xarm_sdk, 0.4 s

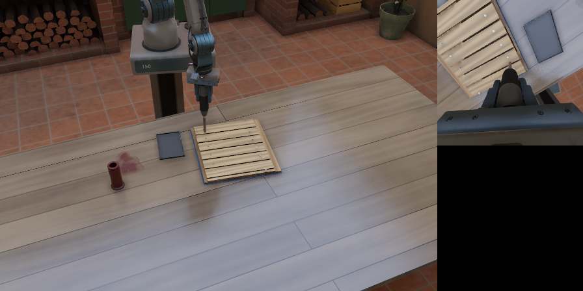R 435 147 195, 0 0 -100, -30 -95 0, 34. Base. Camera 1711 56 1097, -74 8 -66, 12 99 0
arm.set_servo_cartesian([434.8, 146.6, 195.1, 180.0, 0.0, -17.4])
arm.set_gripper_position(260)
base.move(0.0, 0.0, 0.0)

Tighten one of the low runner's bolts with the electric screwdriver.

arm.set_servo_cartesian([401.8, 142.0, 192.8, 179.9, 0.1, -17.4])
arm.set_gripper_position(187)
